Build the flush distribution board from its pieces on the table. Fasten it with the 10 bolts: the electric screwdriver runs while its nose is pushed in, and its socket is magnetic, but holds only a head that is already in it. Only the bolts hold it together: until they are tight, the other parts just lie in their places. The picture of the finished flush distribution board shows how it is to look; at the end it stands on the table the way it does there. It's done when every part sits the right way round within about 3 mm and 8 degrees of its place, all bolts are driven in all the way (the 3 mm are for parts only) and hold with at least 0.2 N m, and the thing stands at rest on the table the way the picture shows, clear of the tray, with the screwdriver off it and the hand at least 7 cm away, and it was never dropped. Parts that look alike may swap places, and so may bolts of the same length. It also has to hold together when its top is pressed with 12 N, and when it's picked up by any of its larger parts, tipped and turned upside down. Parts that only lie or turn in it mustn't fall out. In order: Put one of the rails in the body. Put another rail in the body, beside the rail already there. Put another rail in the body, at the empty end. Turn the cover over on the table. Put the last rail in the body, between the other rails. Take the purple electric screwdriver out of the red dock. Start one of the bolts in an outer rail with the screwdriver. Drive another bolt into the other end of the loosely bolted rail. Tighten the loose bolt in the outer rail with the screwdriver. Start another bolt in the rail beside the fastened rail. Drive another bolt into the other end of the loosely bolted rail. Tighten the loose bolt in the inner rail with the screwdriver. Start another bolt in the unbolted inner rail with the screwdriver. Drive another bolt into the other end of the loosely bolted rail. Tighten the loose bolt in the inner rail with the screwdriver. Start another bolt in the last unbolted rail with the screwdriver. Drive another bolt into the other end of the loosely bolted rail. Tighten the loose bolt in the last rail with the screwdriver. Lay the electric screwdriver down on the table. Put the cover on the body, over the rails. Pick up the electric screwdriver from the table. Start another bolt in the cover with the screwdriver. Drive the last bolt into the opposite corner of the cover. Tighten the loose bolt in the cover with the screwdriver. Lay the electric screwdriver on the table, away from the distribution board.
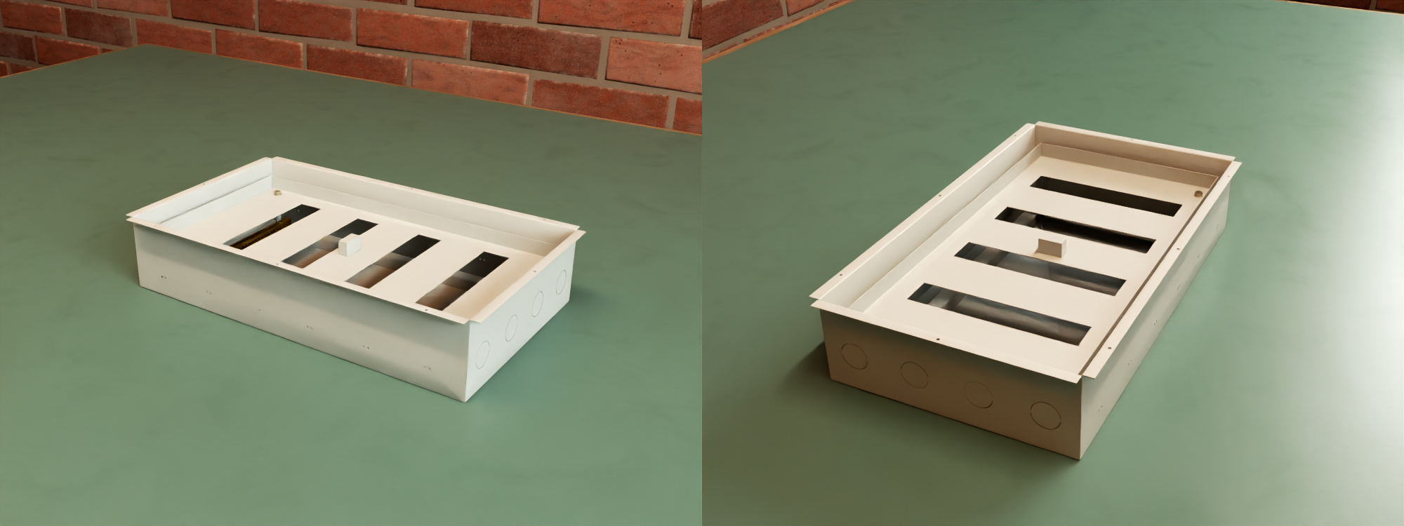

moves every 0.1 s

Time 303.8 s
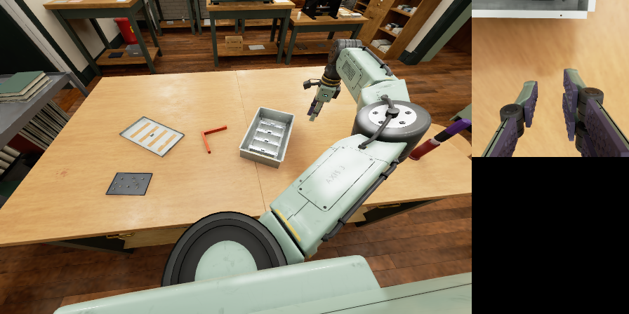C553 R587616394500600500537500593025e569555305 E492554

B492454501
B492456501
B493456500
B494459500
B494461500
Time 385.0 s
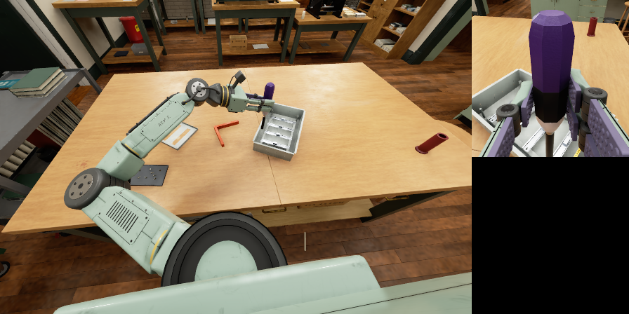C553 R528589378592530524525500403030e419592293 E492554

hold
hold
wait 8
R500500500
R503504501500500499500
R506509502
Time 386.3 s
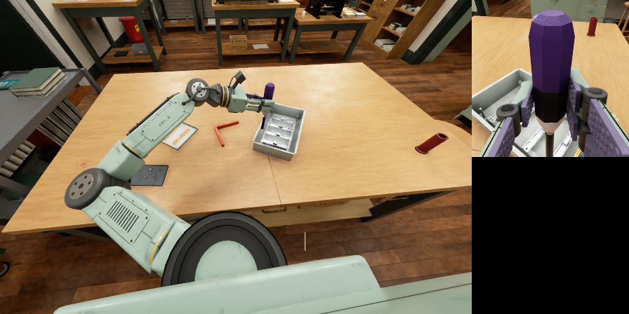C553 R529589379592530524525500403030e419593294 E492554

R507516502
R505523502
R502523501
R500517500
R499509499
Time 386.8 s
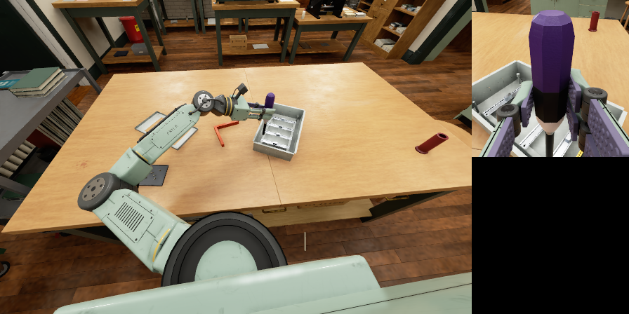C553 R531599379593529524525499403030e421599294 E492554

R500504499
R500500500
hold
hold
hold
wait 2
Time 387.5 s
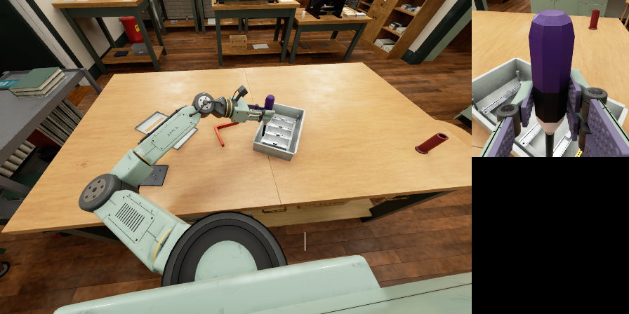C553 R531600379593529524525500403030e421600293 E492554

hold
hold
hold
hold
hold
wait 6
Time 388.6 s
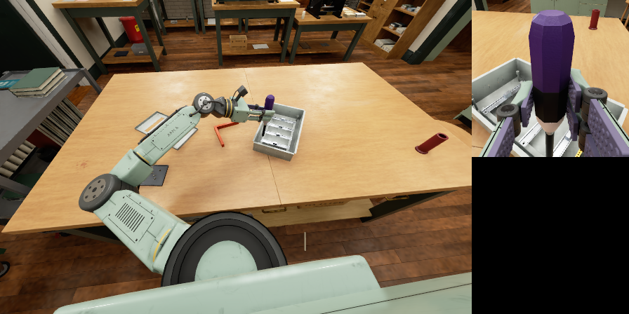C553 R531600379593529524525500403030e421600293 E492554

hold
R500500500
R499504500
R499510500
R499512499e499504498
R500510499
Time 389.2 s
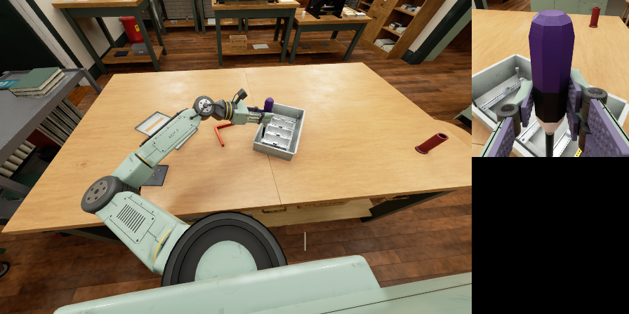C553 R531603379593529524525500403030e421601293 E492554

R499505499
R499502500
hold
hold
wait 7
R501500500
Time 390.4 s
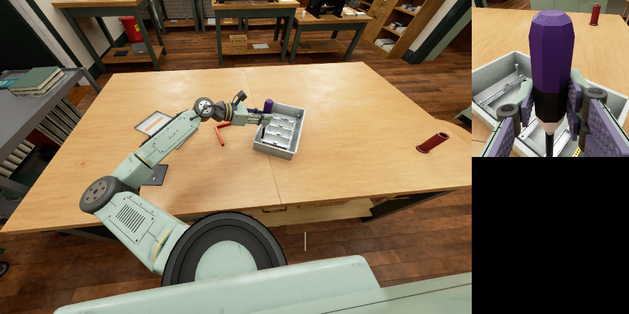C553 R530605379593529524525500403030e421601292 E492554

R501501500
R500501500
R499501500
R499501500
R500502499
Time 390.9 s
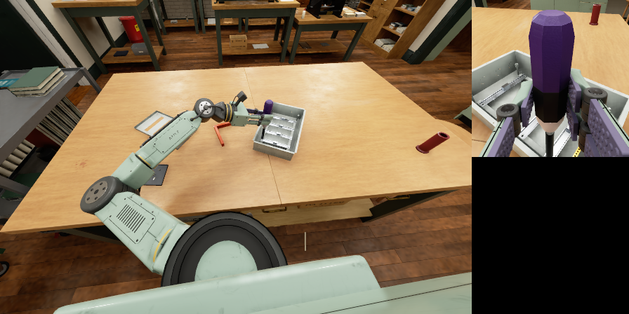C553 R531605379593529524525500403030e421602292 E492554

R500502500
R500502500
R500502500
hold
hold
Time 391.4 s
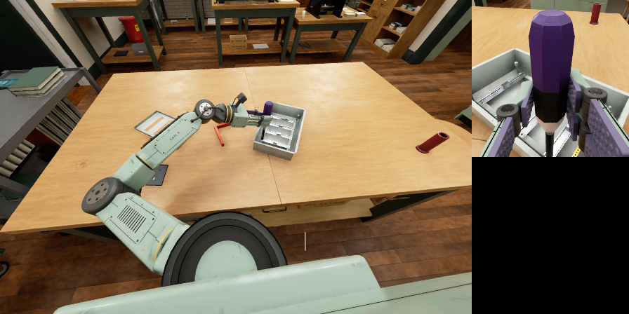C553 R531607379593529524525499403030e421603292 E492554

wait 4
R500500500
R500501499
R499502499
R499502500
hold
R500502502
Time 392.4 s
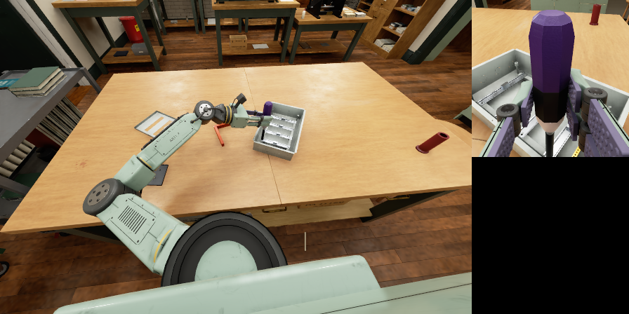C553 R530607379593528524525500403030e421603292 E492554

R501502502
R501501502
R502501501
hold
R502501500
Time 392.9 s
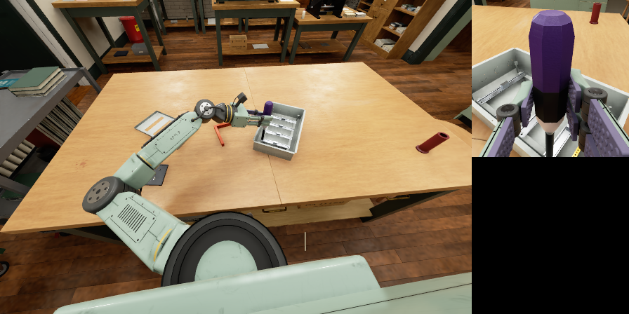C553 R531607380592530524525499403030e421602293 E492554

R501501499501500500500
R501501498
R500501499
R499502500
R498502501
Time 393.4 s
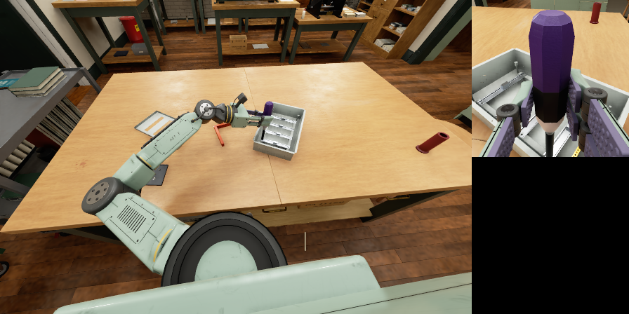C553 R531607379592529524525500403030e421603292 E492554

hold
R499502502
R500502502
R501501502
R502501502
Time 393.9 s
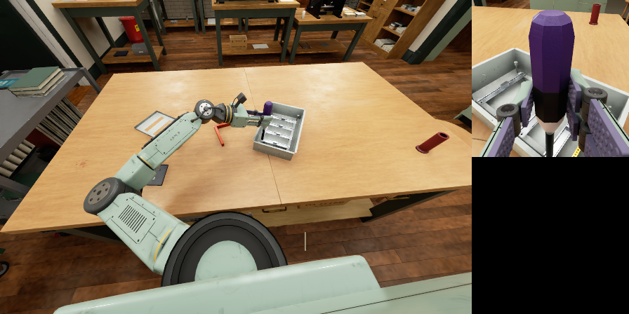C553 R531607380593529524525499403030e421603293 E492554

hold
R501501501
hold
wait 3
R500502500
R500503500
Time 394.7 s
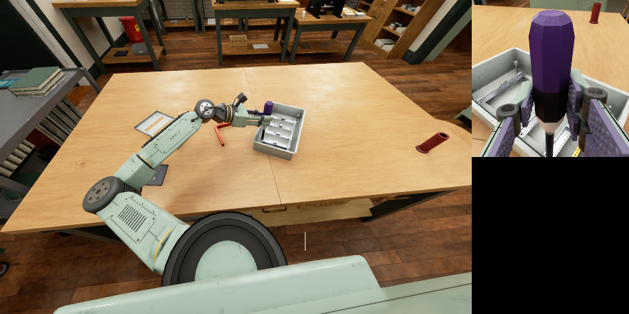C553 R531607380593530524525499403030e421602293 E492554

R500505500
R500506501
R500506501
R500506500
hold
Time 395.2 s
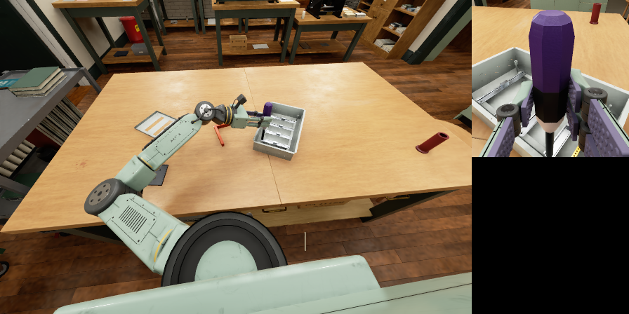C553 R531608380593529524525499403030e421604292 E492554

hold
hold
hold
R501504501
hold
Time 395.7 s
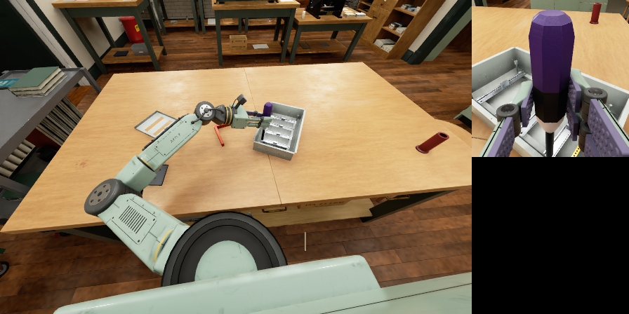C553 R531608380593529524525499403030e421604292 E492554

hold
R501503501
R501501501500499501500
R500499501500498501500
R500499500501497500500
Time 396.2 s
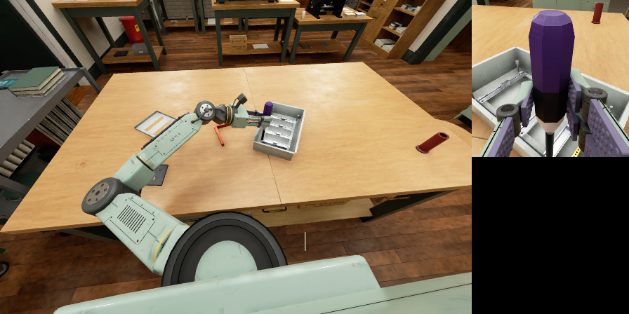C553 R531607380592529526527499404030e421603292 E492554

R500499500
R500497501500498501500
R500496501
R500493500501499500500
R500489500501500500500
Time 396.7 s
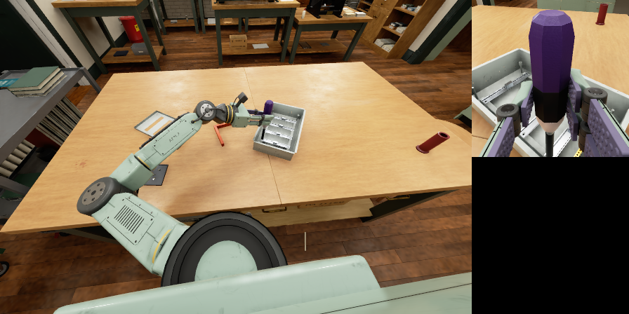C553 R531606379591530528530500404030e420601291 E492554

R500488500501502500500
R500488500500503500500
R499490500500503499500
R499491500500502499500
R500496500
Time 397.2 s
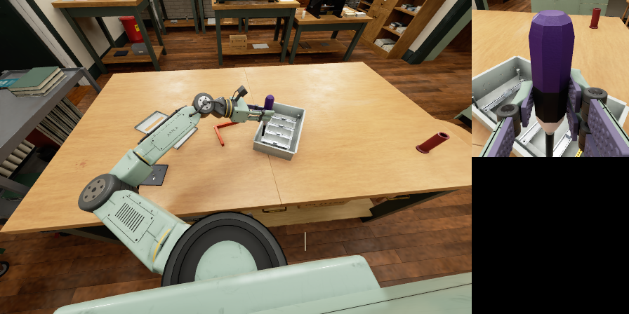C553 R531600380592529524525500403030e421600293 E492554

hold
hold
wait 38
R500496500
R500487500e499489502
R499478500500500501500
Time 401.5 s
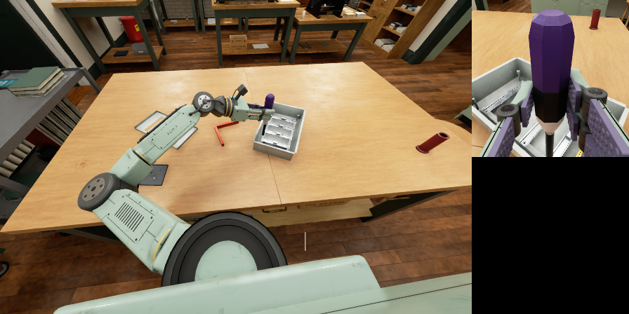C553 R531599380592529524526500403030e420598294 E492554

R495471497500499502500
R488473494499498505500
R477484490497495509500
R470498486495494513500
R465505486495493514500e487457471
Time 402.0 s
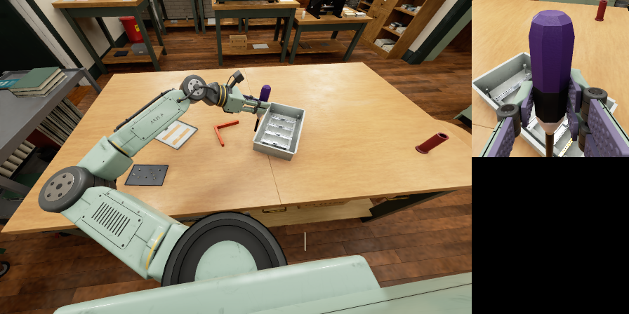C553 R522590376586542529532499405030e415582288 E492554

R464506486495493515500
R464508486494493515500
R464510486493493515500
R462510487493492515500
R463510488493493514500
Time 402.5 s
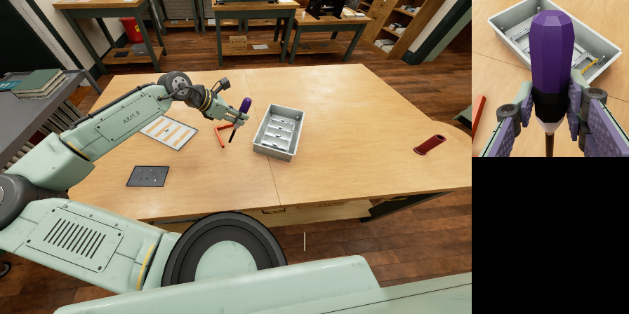C553 R503597369567567533545500410030e411564273 E492554

R462511490493493514500e505470481
R459513491492493514500
R458514490491493513500
R457514490491492513500e506474487
R456517490491492514500
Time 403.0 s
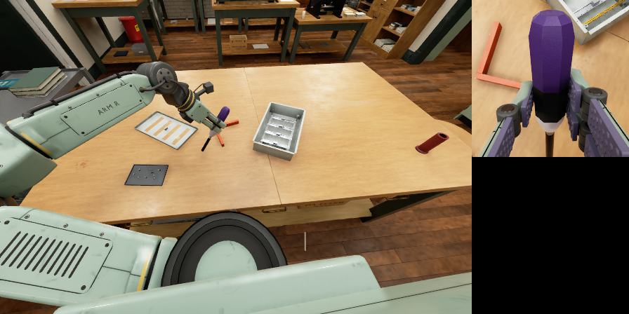C553 R481602363544585529556499417030e414548264 E492554

R457517492491493514500
R455519492490493513500e502496500
R455519492490492512500
R453519491490492512500e498507503
R454519492490493512500
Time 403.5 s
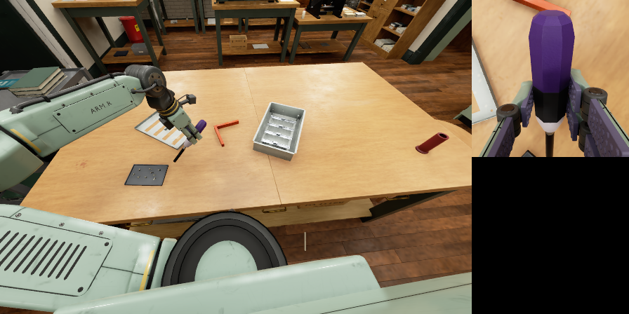C553 R457612359520597517567500426030e415545263 E492554

R461523493491494510500
R472524494493496507500
R487522497497498504500
R498517499
R502509499
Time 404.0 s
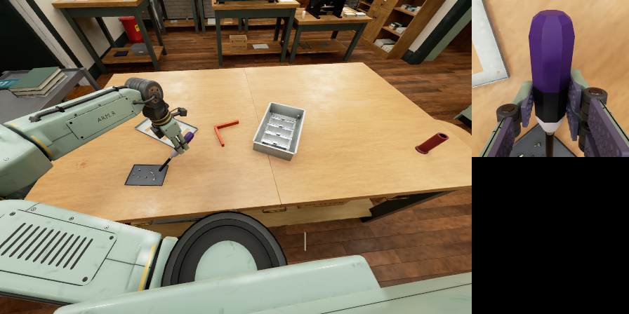C553 R445624356508599508572500430030e414548266 E492554

hold
R500499500
hold
hold
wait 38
R499499499
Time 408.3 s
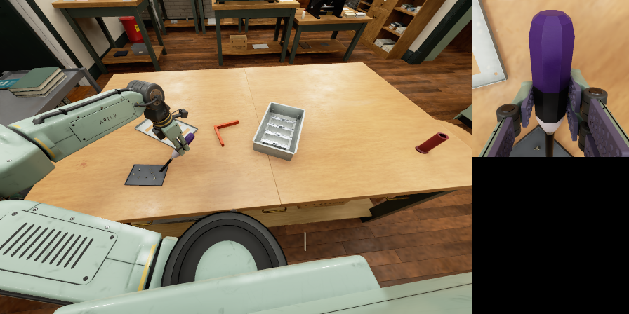C553 R446625356508599509572500430030e414548266 E492554

R497500497
R496500495
R496501495
R496501496
R496501496499500500500
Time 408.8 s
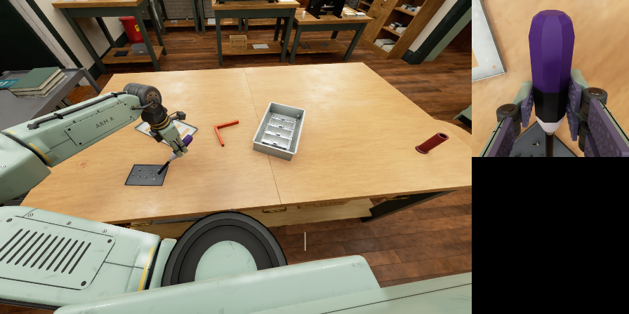C553 R444626354508599509572500430030e413549263 E492554

R496501495
R496501495
R497501496
R498501498
R499501499
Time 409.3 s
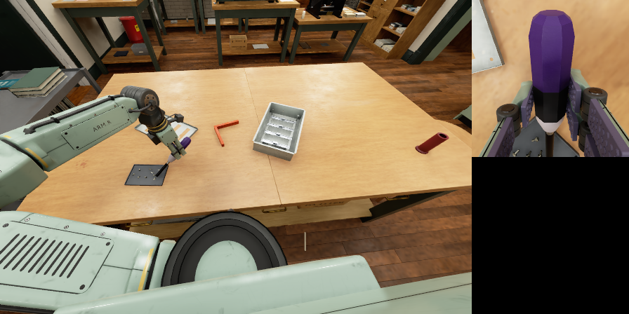C553 R442627352508599508572499430030e413549262 E492554

R499501499
R499501499
R500502499
hold
R500499500
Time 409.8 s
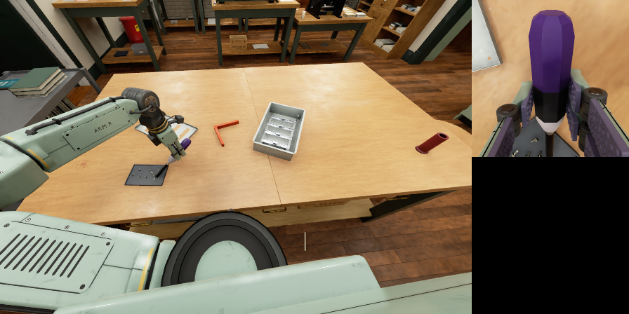C553 R442628352508599508572500430030e413550262 E492554

hold
hold
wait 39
R500499499
R498499497
R495499495
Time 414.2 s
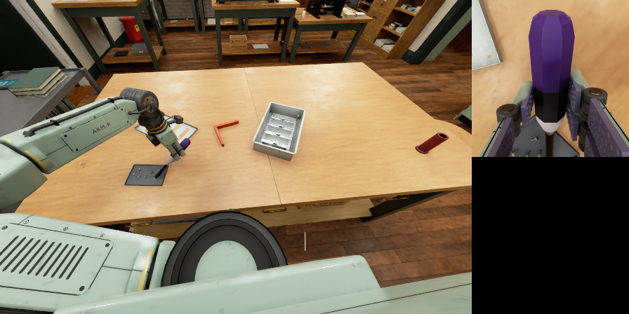C553 R441628351508599508572500430030e413550261 E492554

R494499495
R494499494
R493499491500502500500
R492499488500503500500
R493499488500503500500
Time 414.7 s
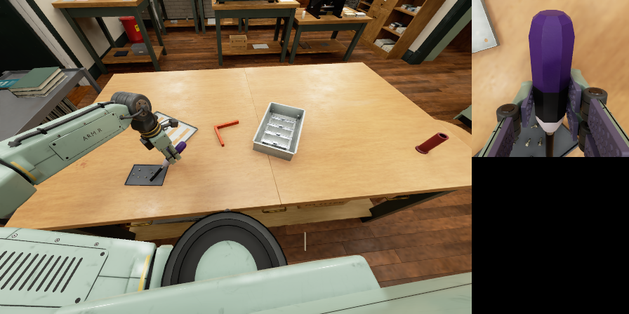C553 R437628347509599508570500428030e412551256 E492554

R496499489500504500500
R502499488500509500500
R507499486500514500500
R508499485500516500500
R507499486500516500500e500500491
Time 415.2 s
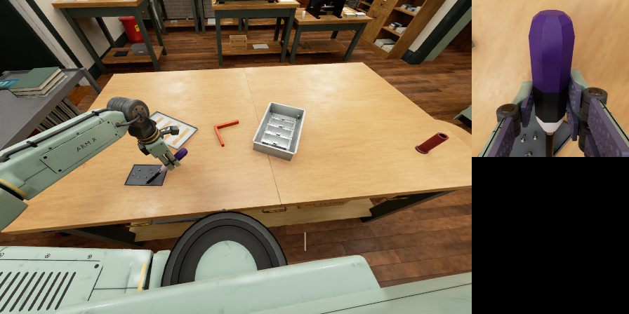C553 R439628340510599507553500415030e412552250 E492554

R505499485499516500500
R504499485499515500500
R500500488500510500500
R496500493500506500500
R490500497
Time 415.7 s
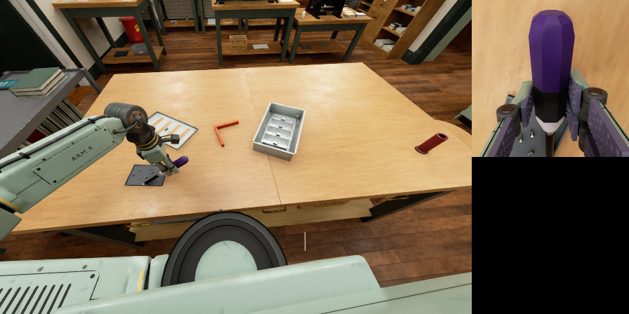C553 R439628334510599504535500406030e412554245 E492554

R486500499499500499500
R482500500
R482500500
R482500500
R482501499e501501496
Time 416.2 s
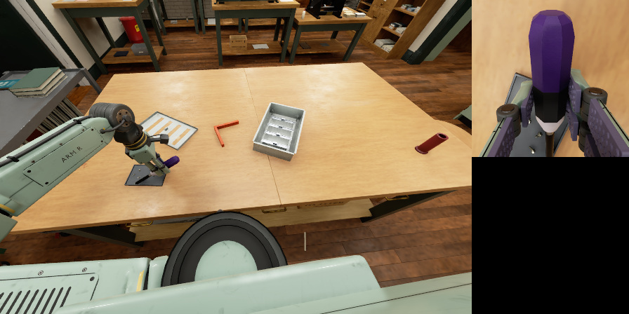C553 R430628334511599504535500406030e411555243 E492554

R481501499
R482501499
R485500499
R489500498
hold
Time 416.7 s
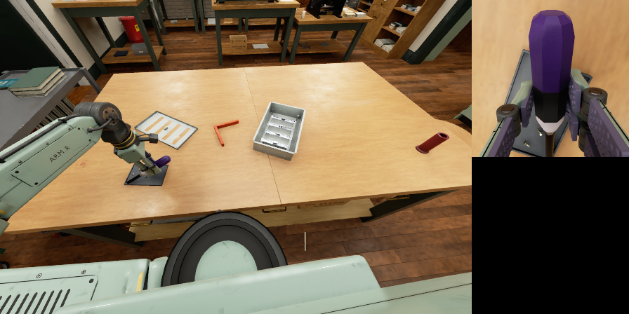C553 R423627334510599504534500406030e412556242 E492554

R498500499
hold
hold
hold
R500500498
R499499497
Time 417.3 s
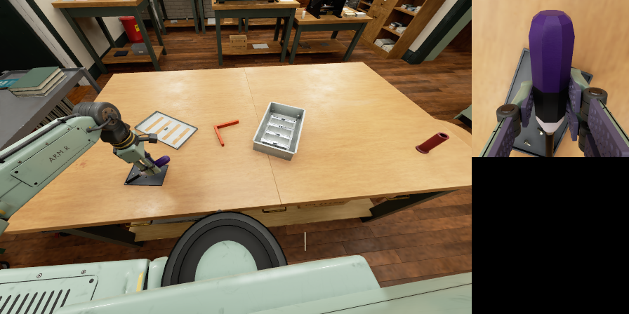C553 R423627334510599504534500406030e412556242 E492554

R498499497499499499500
R497500497499499499500
hold
R497501498
hold
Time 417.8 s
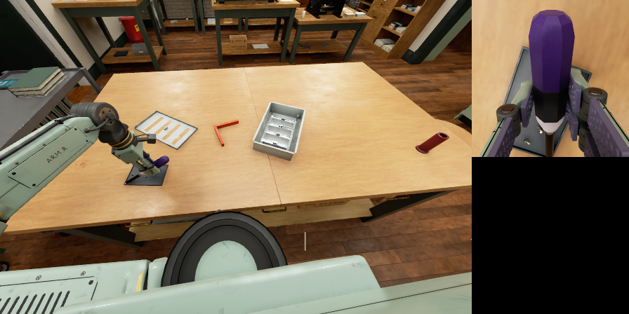C553 R422627334511599504534500406030e411556241 E492554

R497501497499499500500
R498501497499500500500
R498501496499500500500
R498501496499501500500
R498501495499501500500
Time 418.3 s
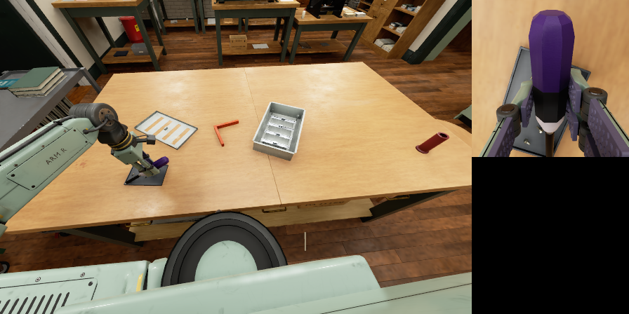C553 R422627333512599504531500405030e411557241 E492554

R498501495499501501500
R498501496499501500500
R497501496499501500500
R497501495499501500500e501497498
hold
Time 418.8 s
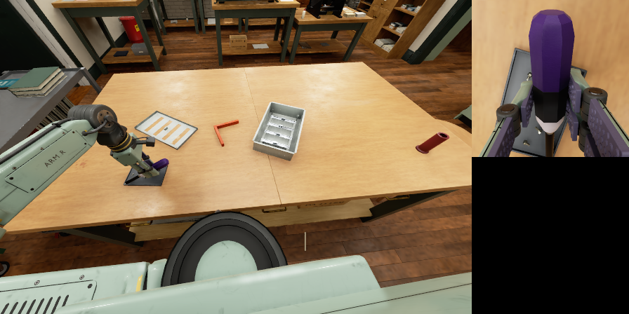C553 R422628332512599504527500404030e412557239 E492554

R497500497499500501500
hold
hold
hold
hold
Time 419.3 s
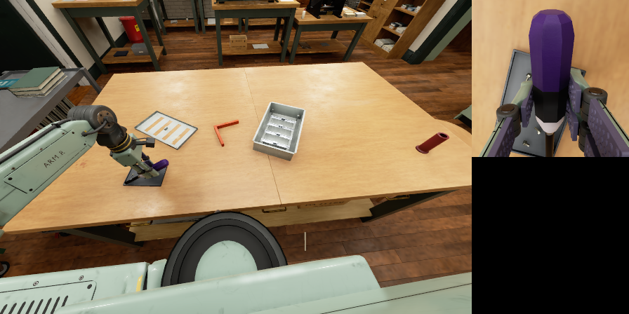C553 R422628331512599504526500404030e412557239 E492554

R498499501499497501500
R498497506499493501500
R501495509499490501500
R507493509
R514492508
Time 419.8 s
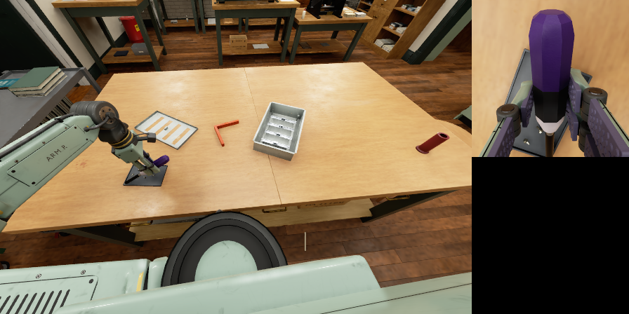C553 R423626334511599503536499407030e412555242 E492554

R516493509
R513494508
R507496505
hold
hold
